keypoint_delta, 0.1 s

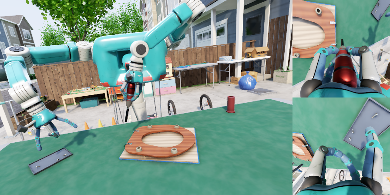R -405 277 582, 31 95 8, -49 9 87, 0, tips 0 -5 111, 76 0 122, 0 5 111, -75 0 122. L -91 167 673, -31 95 3, -79 -24 -56, 28, tips 0 23 122, 17 0 122, 0 -18 122, -24 0 122. Base. Camera 382, -3 25 97, 99 12 0

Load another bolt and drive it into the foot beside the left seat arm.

R523493506523491504526491505t500504497i500500500m500492494r500500500 L512494484497496499456487499t499471482i467506477m496534475r541505467 B500500500
